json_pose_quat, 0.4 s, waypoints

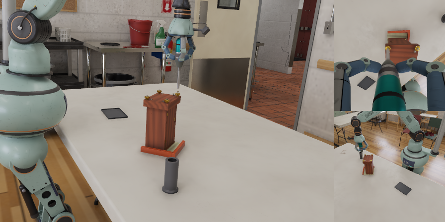R 441 -339 328, 0 1 -100, -99 -13 0, 28, tips 0 -24 132, 19 10 131, -19 9 131. Base. Camera -193 -1315 494, 50 82 -29, 86 -51 6
{"arm": {"position": [0.441, -0.339, 0.328], "rotation": [0.003, -0.751, 0.660, 0.003], "gripper": 0.028, "thumb": [0.000, -0.024, 0.132], "index": [0.019, 0.010, 0.131], "middle": [-0.019, 0.009, 0.131]}, "base": [0.000, 0.000, 0.000]}

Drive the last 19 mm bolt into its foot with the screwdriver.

{"arm": {"position": [0.442, -0.338, 0.321], "rotation": [0.004, -0.751, 0.660, 0.002], "gripper": 0.013, "thumb": [0.000, -0.015, 0.127], "index": [0.005, 0.001, 0.121], "middle": [-0.005, 0.001, 0.122]}}
